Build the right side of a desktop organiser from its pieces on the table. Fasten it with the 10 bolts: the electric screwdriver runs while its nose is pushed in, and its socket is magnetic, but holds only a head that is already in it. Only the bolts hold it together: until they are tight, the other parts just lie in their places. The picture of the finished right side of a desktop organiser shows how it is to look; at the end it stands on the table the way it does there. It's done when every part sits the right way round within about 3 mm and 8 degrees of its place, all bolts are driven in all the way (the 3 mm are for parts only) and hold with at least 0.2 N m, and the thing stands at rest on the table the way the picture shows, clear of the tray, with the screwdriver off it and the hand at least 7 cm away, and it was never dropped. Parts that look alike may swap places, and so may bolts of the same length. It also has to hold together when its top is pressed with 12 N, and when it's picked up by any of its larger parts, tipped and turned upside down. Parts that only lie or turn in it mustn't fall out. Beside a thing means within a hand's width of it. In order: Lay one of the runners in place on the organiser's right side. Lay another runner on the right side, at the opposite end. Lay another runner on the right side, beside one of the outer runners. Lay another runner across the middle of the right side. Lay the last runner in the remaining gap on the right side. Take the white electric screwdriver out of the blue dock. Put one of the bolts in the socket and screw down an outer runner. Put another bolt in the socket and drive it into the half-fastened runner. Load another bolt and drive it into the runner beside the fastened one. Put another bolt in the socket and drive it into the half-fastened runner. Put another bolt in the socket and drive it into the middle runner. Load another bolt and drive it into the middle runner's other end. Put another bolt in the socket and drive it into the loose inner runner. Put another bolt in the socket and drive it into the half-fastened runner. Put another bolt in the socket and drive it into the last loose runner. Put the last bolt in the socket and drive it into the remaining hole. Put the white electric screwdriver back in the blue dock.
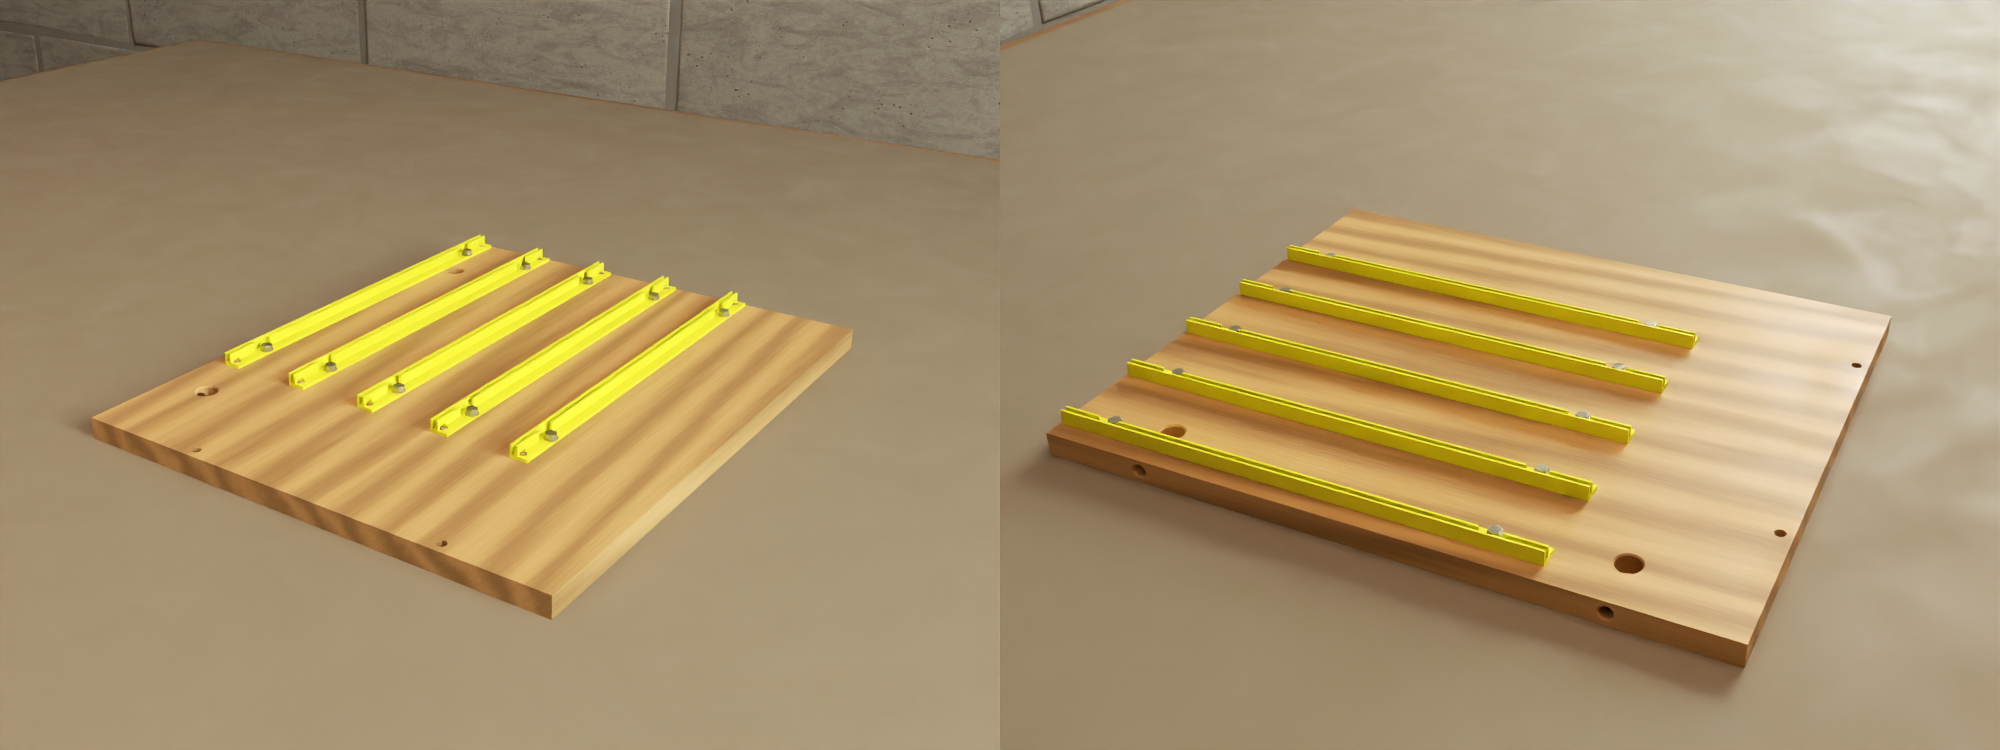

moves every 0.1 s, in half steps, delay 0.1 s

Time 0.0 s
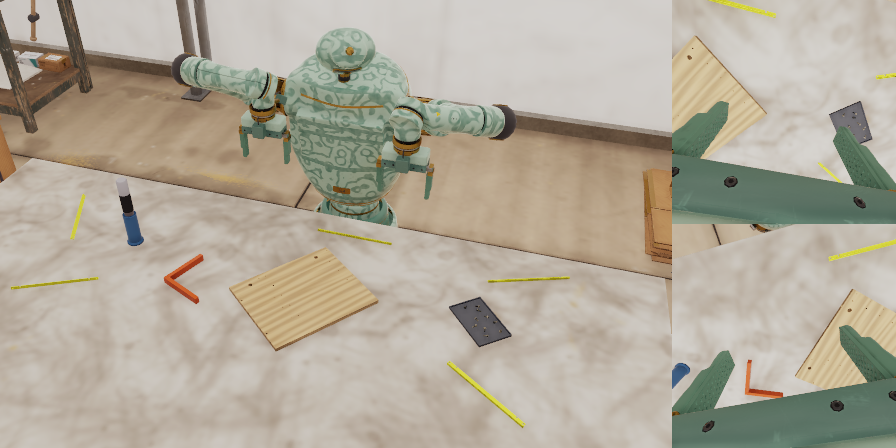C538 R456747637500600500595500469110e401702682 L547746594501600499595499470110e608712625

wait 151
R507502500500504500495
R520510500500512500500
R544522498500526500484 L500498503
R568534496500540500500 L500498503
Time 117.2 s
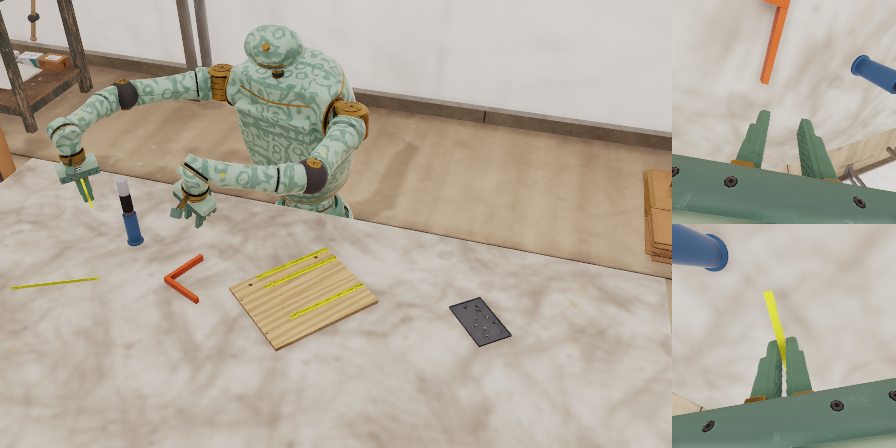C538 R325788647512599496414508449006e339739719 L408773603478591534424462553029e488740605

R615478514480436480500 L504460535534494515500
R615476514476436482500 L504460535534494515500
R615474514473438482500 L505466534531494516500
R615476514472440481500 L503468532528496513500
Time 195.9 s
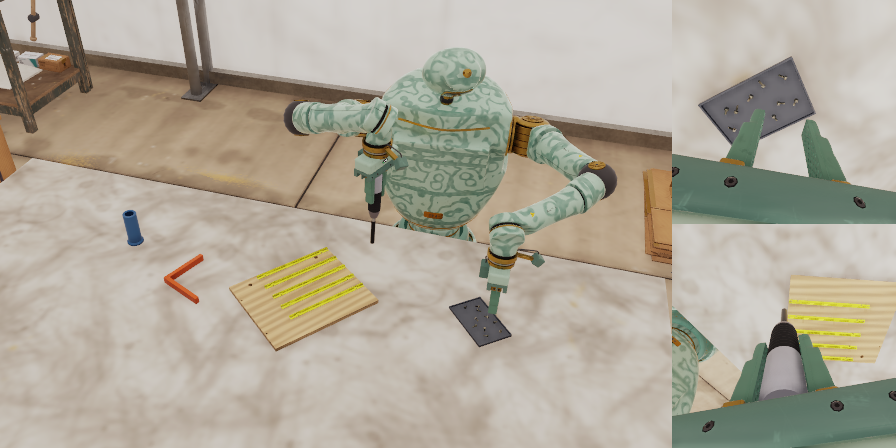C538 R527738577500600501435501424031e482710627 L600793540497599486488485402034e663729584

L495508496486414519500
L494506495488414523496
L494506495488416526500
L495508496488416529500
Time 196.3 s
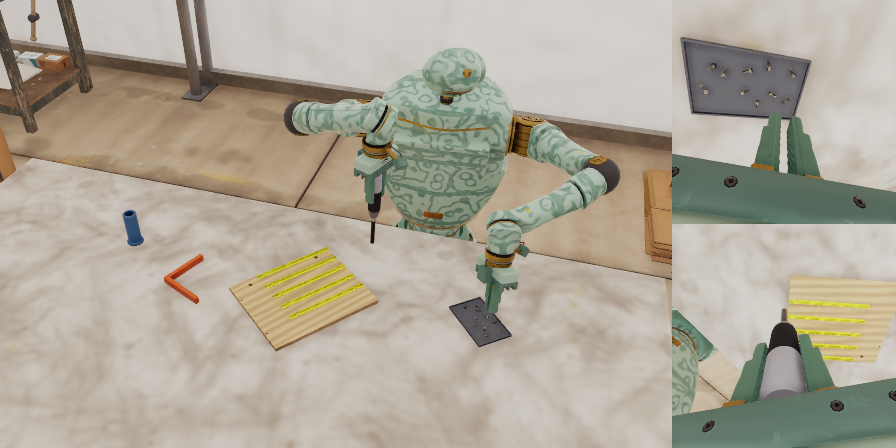C538 R527738577500600501435501424031e482710627 L599795538495596473550479416008e664726585

L495508496489416532500
L494508495490418533500e500490503
L495516496490430530500
L495524496492444524500
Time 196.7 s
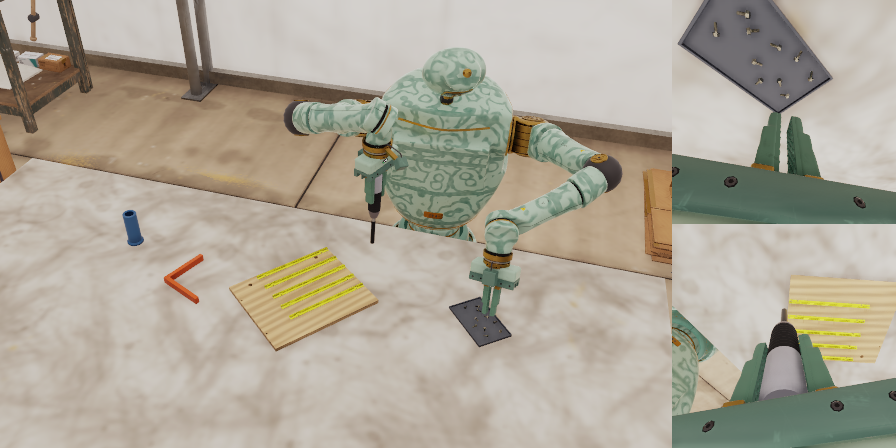C538 R527738577500600501435501424031e482709627 L598797538493593464588489454008e665725585

L497532500495466516500
L500532500498486509500
L502522501
L502508501500500500500
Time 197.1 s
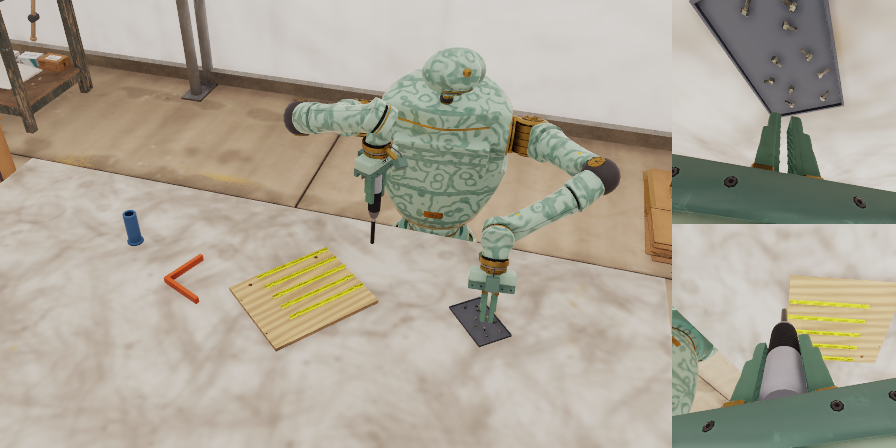C538 R527738577500600501435501424031e482709627 L597803537492591458598500480008e664727585

hold
hold
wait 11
L500510503
L500522503500502500500
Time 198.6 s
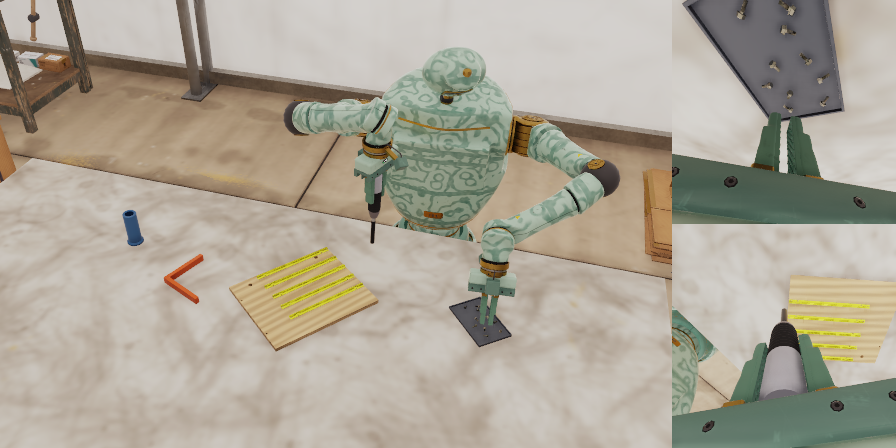C538 R527738577500600501435501424031e482709627 L597805537492591458598500480008e664728584

L500528500
L500526500497502500500
L502520501
L502512501
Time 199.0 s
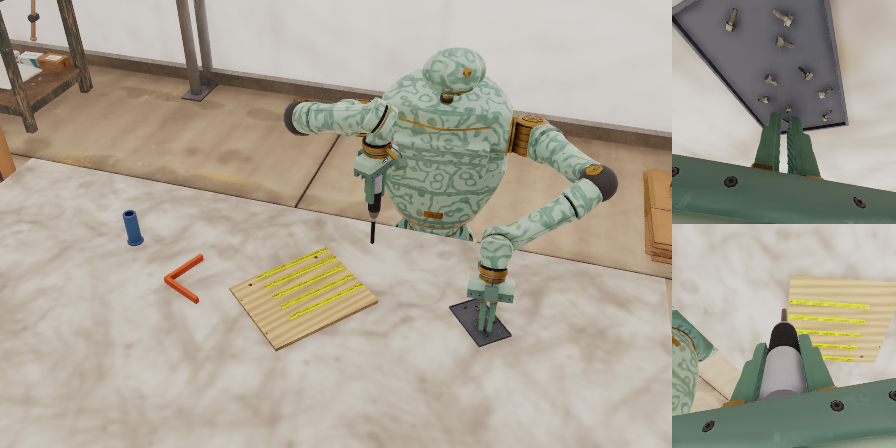C538 R527738577500600501435501424031e482709627 L597811537491590458598500479008e663731584

L502506501
L499504502
hold
hold
L502500501500500500491
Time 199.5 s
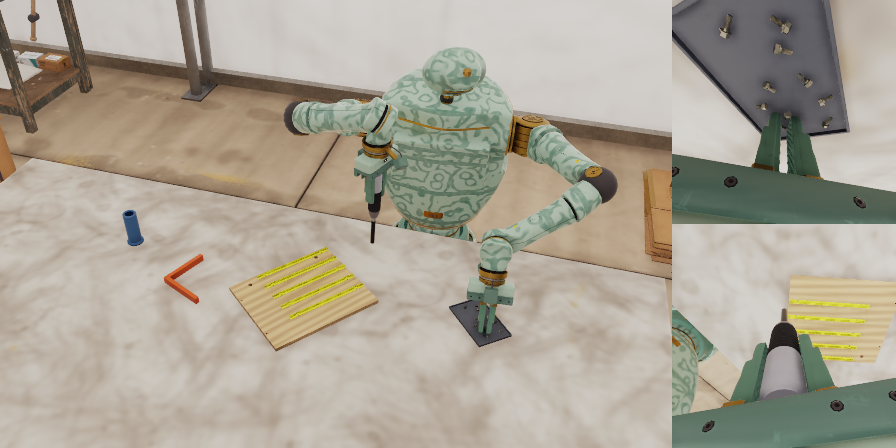C538 R527738578500600501435501424031e482709627 L597812537491590457598500479008e663733584

hold
hold
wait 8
R492490504 L499488502
R483482510497500500500 L499472502
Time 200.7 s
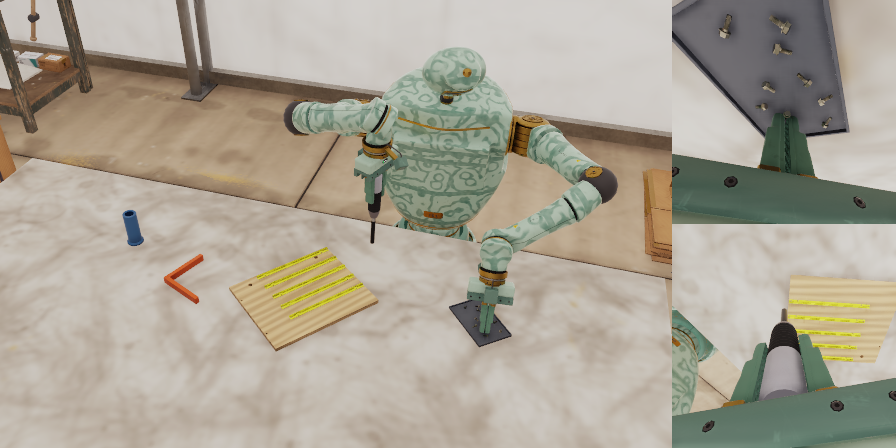C538 R527738577500600501435501424031e482709627 L597812537491590458598500479002e663733584

R484480511 L499448502502500501500
R494484508 L494434505503498502500e504460508
R506494502 L474442515511488516500
R514502495 L447458530520476530500
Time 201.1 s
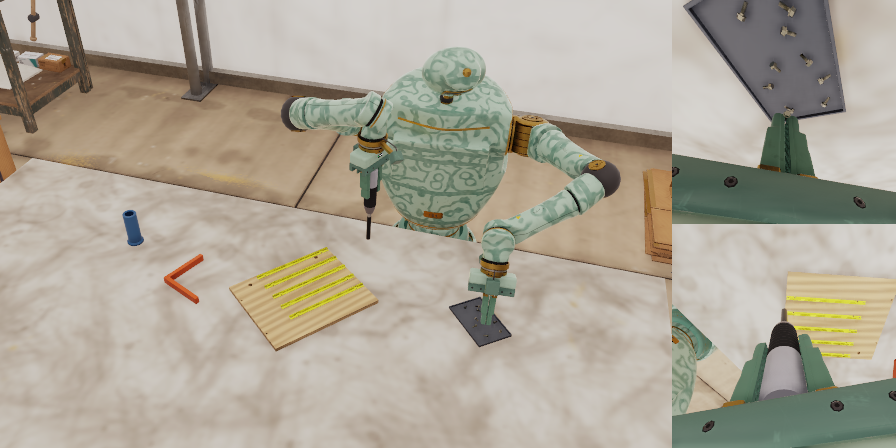C538 R525735579500600500435500424031e480708629 L596801538490591459598502480002e664726585

R512504497 L424470545532466541500
R507500500498500499500 L410476553540458547500
L402480557547454548500
L400482560551454546500
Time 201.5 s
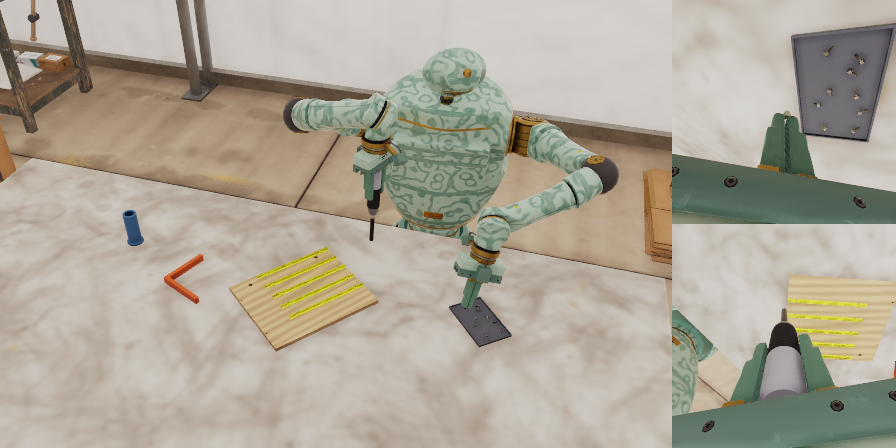C538 R527736578501600499435500424031e481708628 L580796547471593476594532511002e660726584

L400482560553456542500
L402480561558458539500e467518490
L403478560562458534500
L403478560564460531500
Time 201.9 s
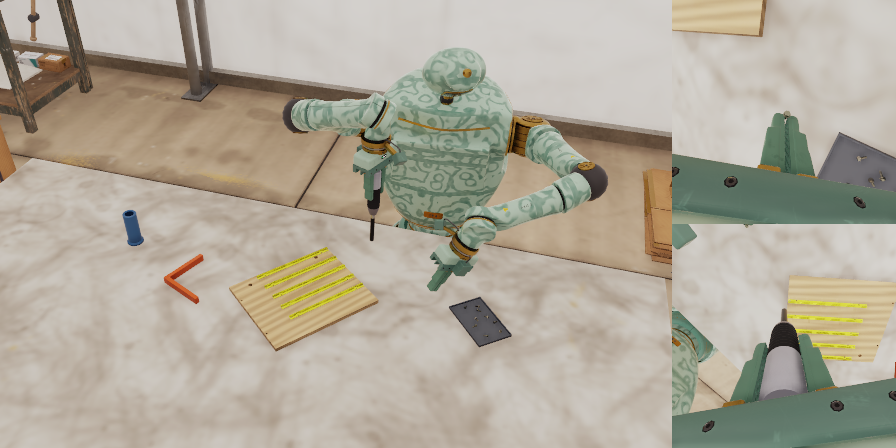C538 R527736578501600499435500424031e481708628 L559792560449586500573542554002e653730582

L403478560568464526500
L403478560570466523500
L411476556566470519500
L422476547555478514500
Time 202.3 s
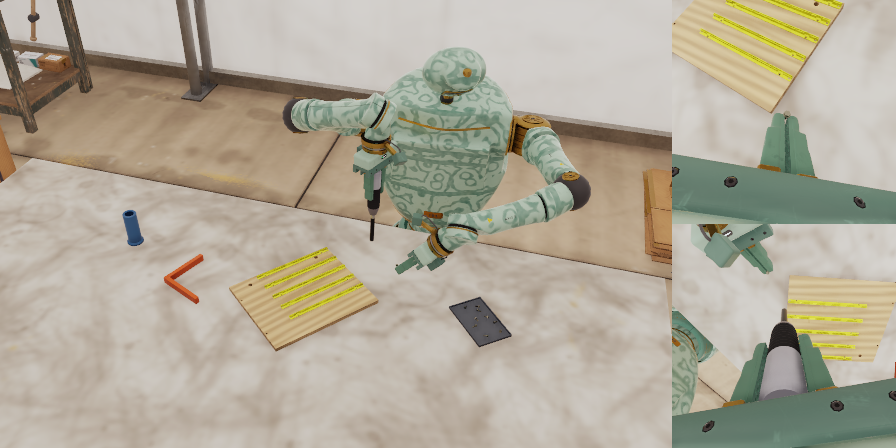C538 R527736578501600499435500424031e481708628 L541788570435573521551522583002e645736580

L443480532536486509500
L466486519516494505500e478520499
L486490509
hold
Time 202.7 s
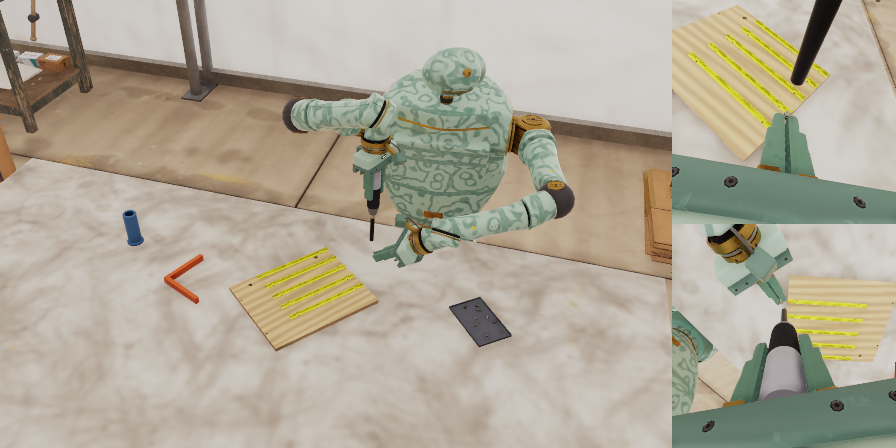C538 R527736578501600499435500424031e481708628 L529784578427561532541500591002e638741580

hold
hold
hold
hold
hold
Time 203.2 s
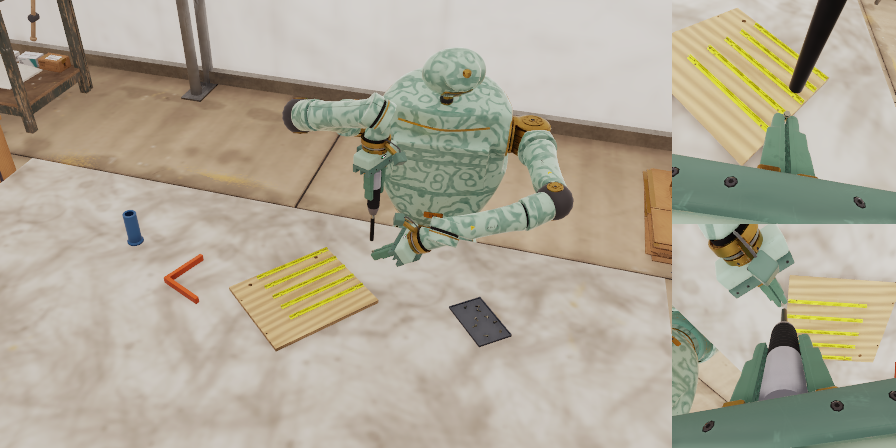C538 R527736578501600499435500424031e481709628 L528783578427560532541500591002e638742580

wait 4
L500498503
hold
hold
hold
R502500501
R502512501
R503524502
R503530502
R504526501
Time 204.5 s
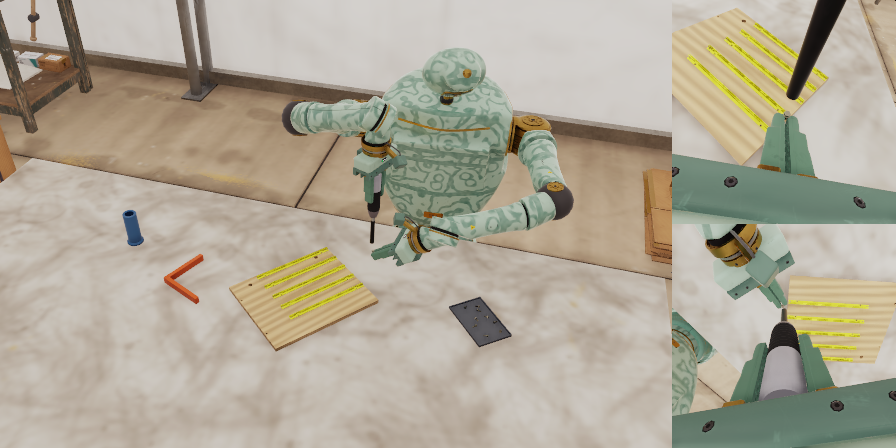C538 R527740578501600499435500424031e480712627 L528783578427560532541500591002e638742580

R503520502
R502512501
R500506503
R500502503
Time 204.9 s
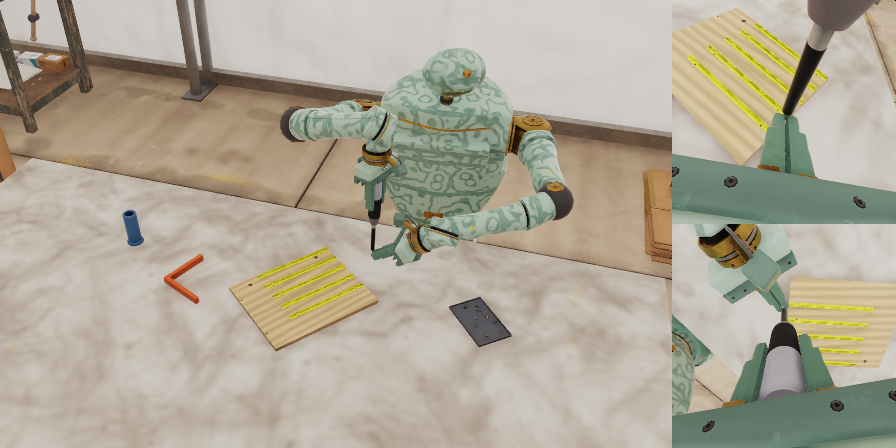C538 R527744578501600499435500424031e479714626 L528783578427560532541500591002e638742580

hold
R502500501
hold
hold
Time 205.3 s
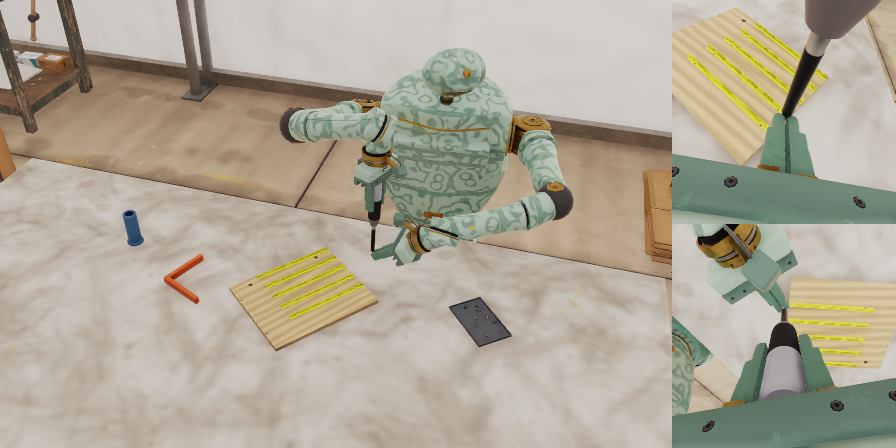C538 R528745578501600500435500424031e479715626 L528784578427561532541500591002e638742580

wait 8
R502498504
R505498504
hold
hold
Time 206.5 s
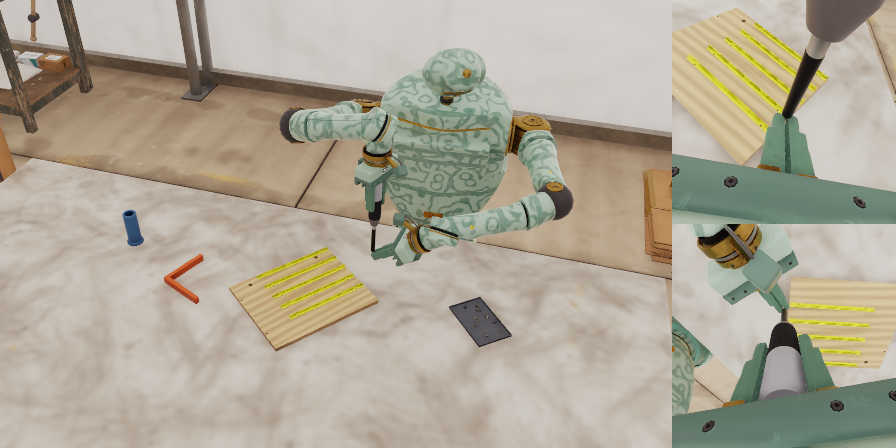C538 R528745578500600499435499424031e479714626 L528783578427561532541500591002e638742580

hold
R499498502501492498500
R499496502501454498500
R499496502500412500500
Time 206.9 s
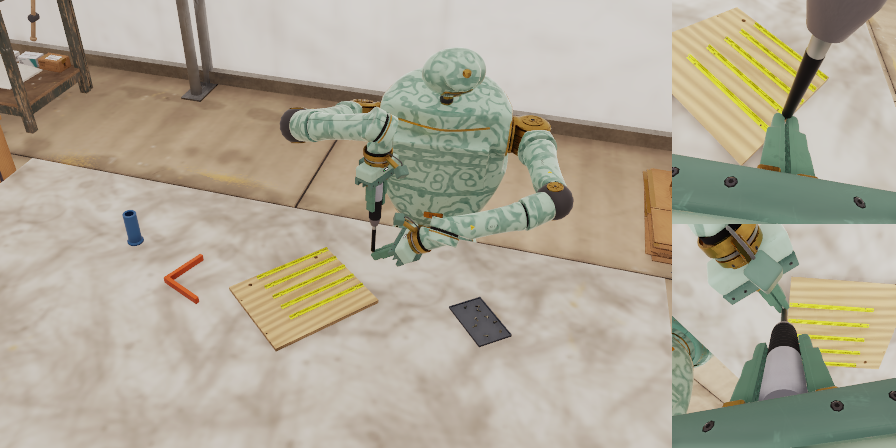C538 R528745578500600499437500423031e479714626 L528783578427561532541500591002e638742580

R499496502500390500500
R500498503500394500500e499490504
R500498500500444500500 Le500502500
hold
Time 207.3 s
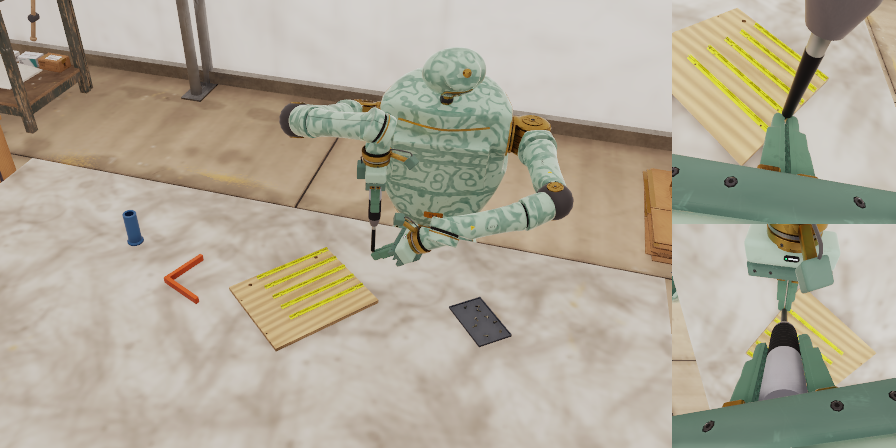C538 R528745578501600500501500400031e479712628 L528783578427560532541500591002e637742580

R500502500500466500500
R500494500497418500500
R501496506499390502500
R502496501500394500500
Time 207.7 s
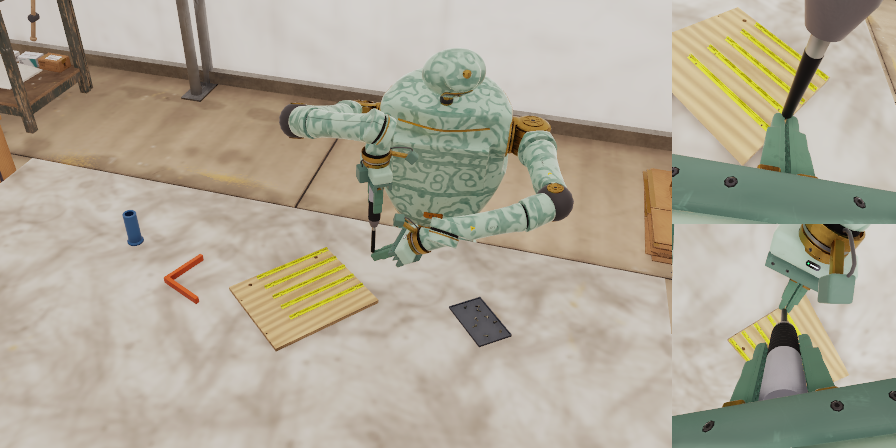C538 R527745578501600501534500406031e479711628 L528783578427560532541500591002e638742580

R501498498
R500498500498494499500
R500498503500512500500
hold
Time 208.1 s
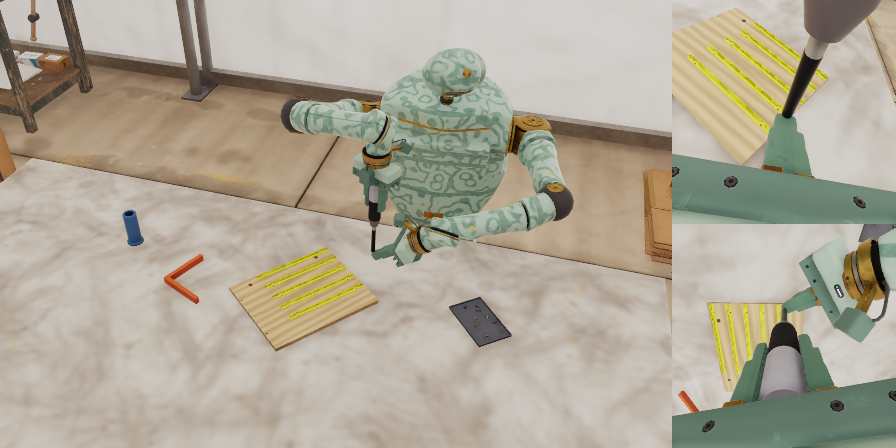C538 R527745578500600501570501428031e480709629 L528783578427560532541500591000e638742580

R502498501498502499500
R500496503
R499494502
hold
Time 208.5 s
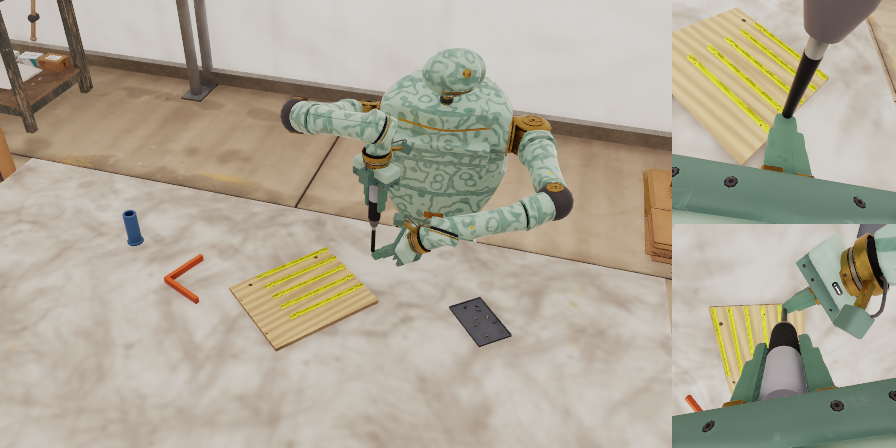C538 R527745578501600501569500427031e479709629 L528783578427561532541500591000e638742580

hold
R502498501
hold
hold
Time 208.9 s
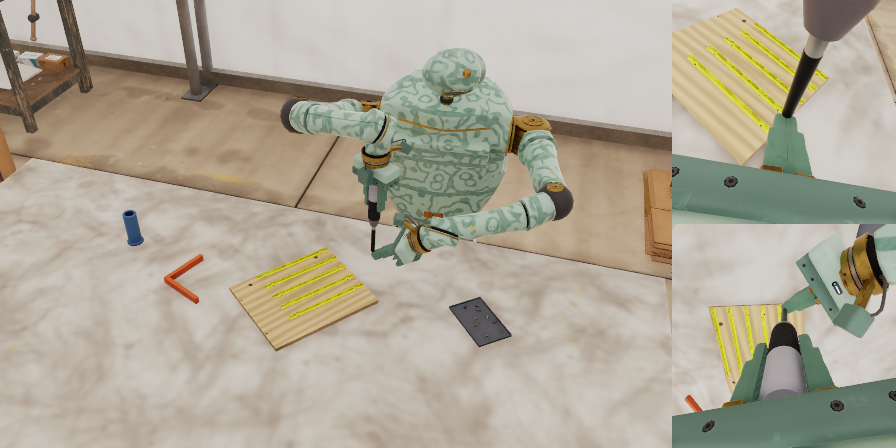C538 R527745578501600501569500427031e479709629 L528783578427560532541500591000e638742580

hold
hold
hold
hold
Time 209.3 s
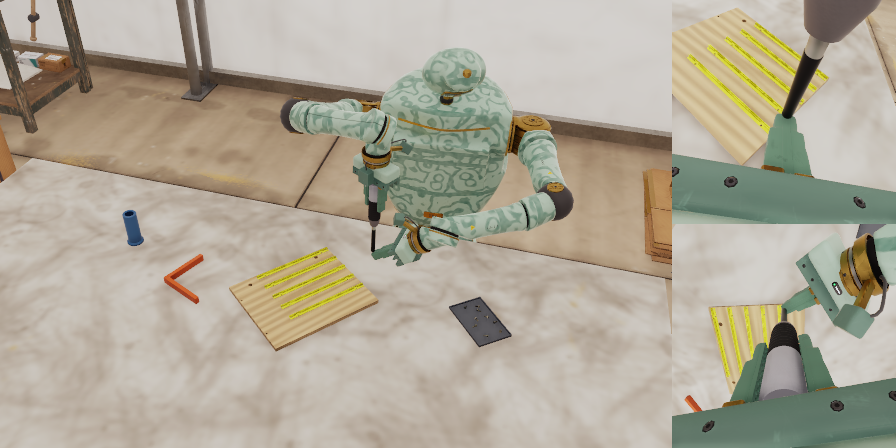C538 R527745578501600501569500427031e479709629 L528783578427560532541500591000e638742580

R502496501
R502494501
hold
hold
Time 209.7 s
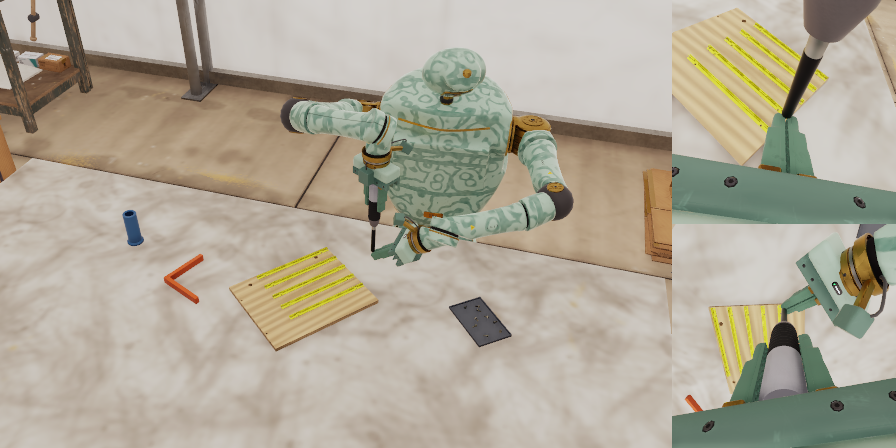C538 R527745578500600501569500427031e480709629 L528783578427560532541500591001e638742580

hold
hold
hold
hold
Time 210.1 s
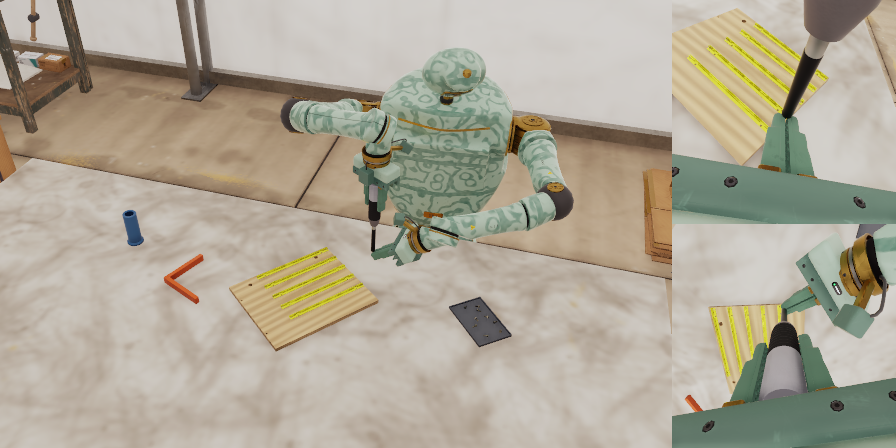C538 R528744578501600501569500427031e480709629 L528783578427560532541500591001e638742580

hold
hold
hold
hold
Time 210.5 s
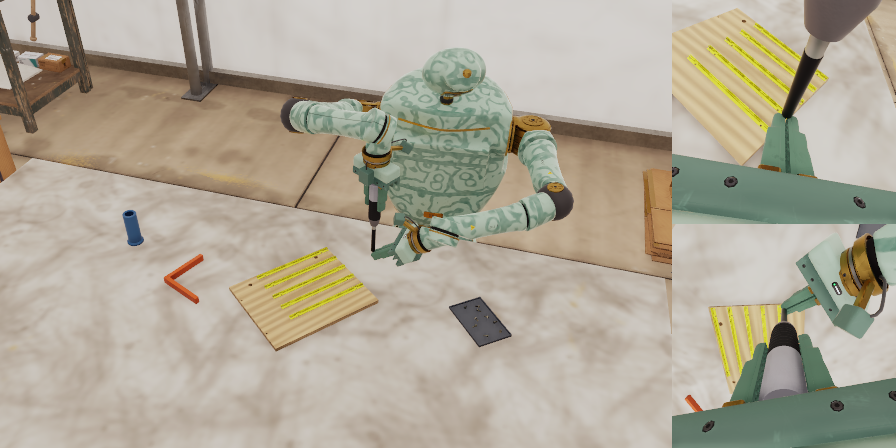C538 R528744578501600501569500427031e480709629 L528783578427560532541500591001e638742580

hold
L500500503500500500514
L500500503500500500508
hold
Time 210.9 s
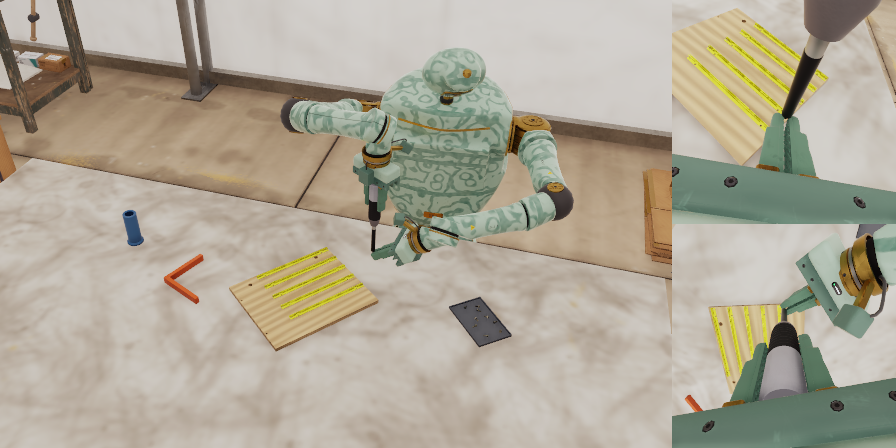C538 R528744578501600501569500427031e480709629 L528783578427560532541500591015e638742580

L500498500
hold
hold
hold
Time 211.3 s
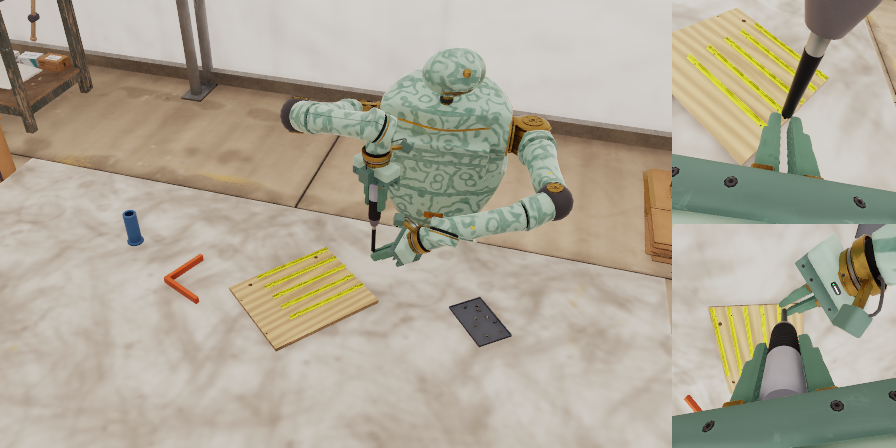C538 R528744578501600501569500427031e480709629 L528783578427560532541500591008e638742580

R500490503 L504494501
R498484503 L510488497
R485484504500504500500 L523478492497500498500
R466492505500510500500 L537476488495502494500
R437506508500520500500 L555490476490504487500
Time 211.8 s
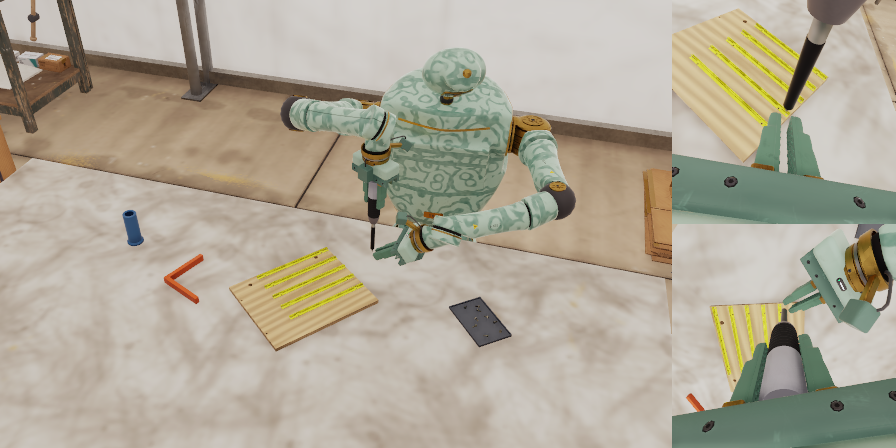C538 R525742578501600501567500426031e478708631 L532781577428562532541501591008e641739580

R413520512500526500500 L571508468483508480500
R402526514500528500500 L583524462478512473500
R399528514500528500500 L589530462474514468500
R399528514502530501500 L593532460475514466500
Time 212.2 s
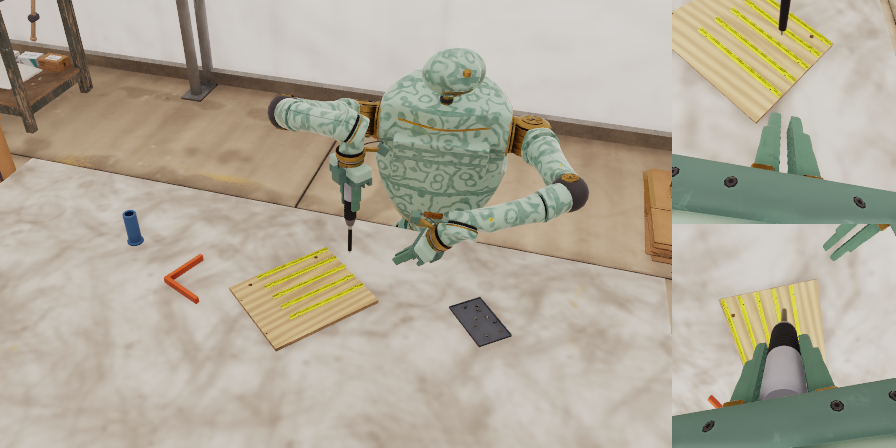C538 R510746580501600500555500416031e469711637 L544782570438573528545505589008e646735580

R399528514502530501500 L596532459475514466500
R399528514500530503500 L597532458475514466500
R399528514499530502500 L597530458476516465500e515472506
R401526516500530500500 L596530459479516464500
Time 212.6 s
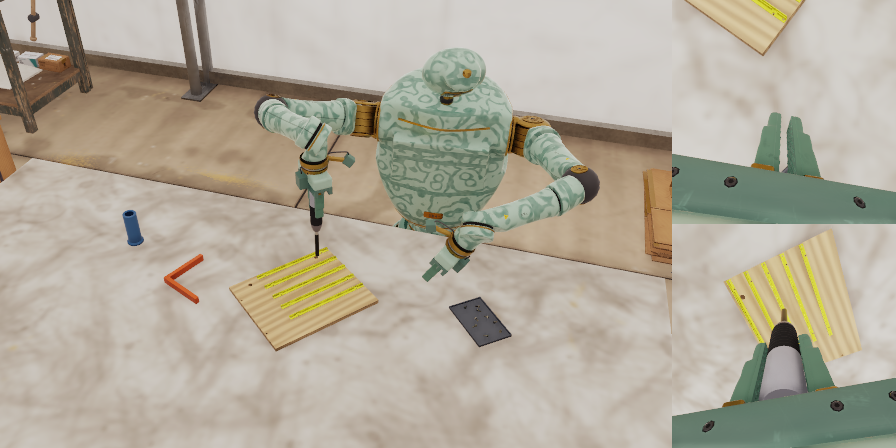C538 R489753583501600501535500407031e460716647 L564789561459589518555509583008e652730581

R399526514500528500500 L595530456480516463500
R399526514500528500500 L596530455480516463500
R405528514500528503500 L591530458482518464500
R424532511500524503500 L575536466484514471500
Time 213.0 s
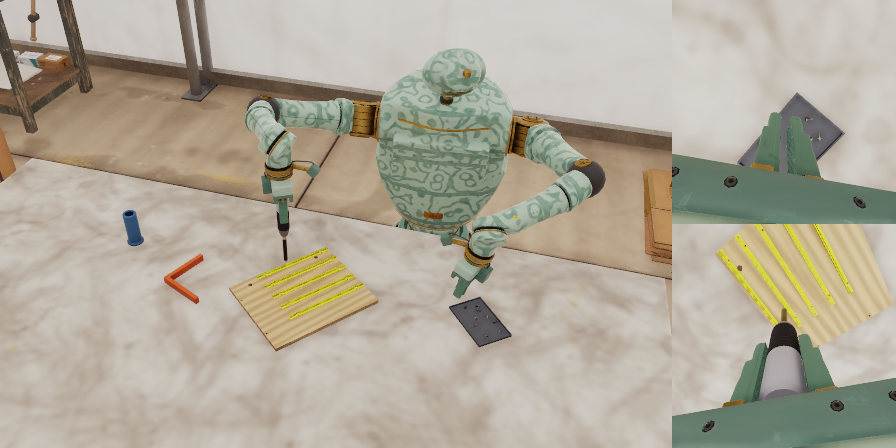C538 R467759586501600500515500401031e454721655 L583795552484598507566506575008e655726583

R448534506499516502500 L555540476490510477500
R475532504 L531540488494506485500
R492522504500502500500 L512532497
R500510503 L502518501
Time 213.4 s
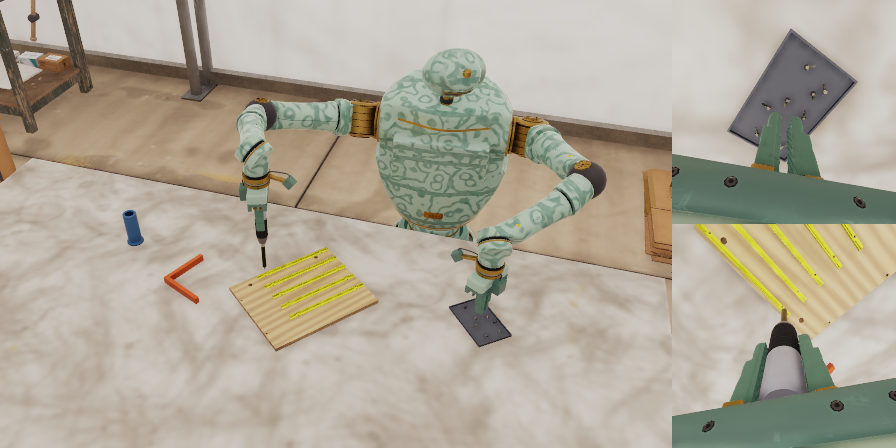C538 R455768587500600500503500400031e451726659 L595804546501600500573500569008e655729582

hold
hold
hold
hold
hold
